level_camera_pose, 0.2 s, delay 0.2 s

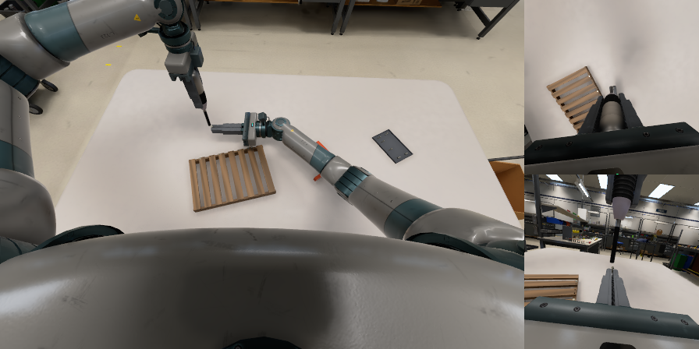R -185 610 478, -100 6 5, 5 0 100, 2. L -200 455 475, -1 100 0, 6 0 100, 36. Base. Camera 705, 0 91 42, 100 0 0
R454652369400506505505500600002 L450614369499600500506500600036 B500500500

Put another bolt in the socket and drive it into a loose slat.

R454652369400506505505500600004 L451615369499600500506500600000
